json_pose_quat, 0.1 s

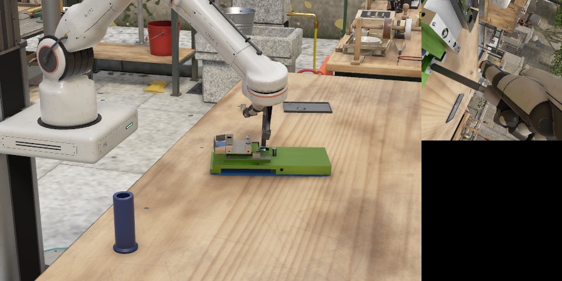R 637 76 923, 44 85 -30, -89 46 0, 0, tips 93 135 113, 31 49 92, 8 49 79, -17 49 73, -40 55 84. Base. Camera 948 -1615 1415, -27 90 -34, 96 29 0
{"arm": {"position": [0.637, 0.076, 0.923], "rotation": [0.508, -0.417, 0.688, 0.306], "gripper": 0.000, "thumb": [0.093, 0.135, 0.113], "index": [0.031, 0.049, 0.092], "middle": [0.008, 0.049, 0.079], "ring": [-0.017, 0.049, 0.073], "little": [-0.040, 0.055, 0.084]}, "base": [0.000, 0.000, 0.000]}

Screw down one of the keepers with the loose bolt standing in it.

{"arm": {"position": [0.636, 0.076, 0.921], "rotation": [0.512, -0.417, 0.685, 0.308], "thumb": [0.091, 0.136, 0.113], "index": [0.031, 0.051, 0.089], "middle": [0.008, 0.053, 0.079], "ring": [-0.017, 0.050, 0.072], "little": [-0.040, 0.055, 0.083]}}
